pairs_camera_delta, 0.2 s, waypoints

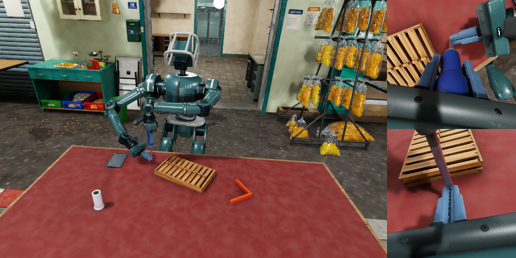R -267 181 1401, 80 58 -15, -44 41 -80, 1. L -253 62 1332, -4 89 46, -49 -42 76, 36. Base. Camera 1625, 3 -88 -47

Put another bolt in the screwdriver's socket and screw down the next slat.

R: position x=+1 y=+1 z=+0 rotation rx=+0.0 ry=+0.1 rz=+0.0 grip=-1 | L: position x=+1 y=-1 z=+0 rotation rx=+0.7 ry=-14.2 rz=-7.4 grip=-36
